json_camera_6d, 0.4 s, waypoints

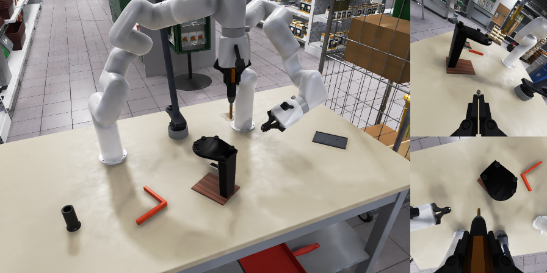R 94 -207 1093, 2 83 56, -98 12 -13, 30. L 254 -41 1281, -85 52 -5, -50 -77 39, 2. Camera 856, -3 -83 -55
{"right": {"position": [0.094, -0.207, 1.093], "rotation": [0.175, 0.546, -0.819, -0.984, 0.117, -0.132], "gripper": 0.030}, "left": {"position": [0.254, -0.041, 1.281], "rotation": [-0.167, -0.357, -0.919, -0.500, -0.773, 0.391], "gripper": 0.002}}

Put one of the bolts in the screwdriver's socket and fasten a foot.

{"right": {"position": [0.094, -0.208, 1.092], "rotation": [0.175, 0.546, -0.819, -0.984, 0.117, -0.132], "gripper": 0.020}, "left": {"position": [0.169, -0.044, 1.234], "rotation": [-0.097, -0.739, -0.666, -0.373, -0.594, 0.713], "gripper": 0.000}}
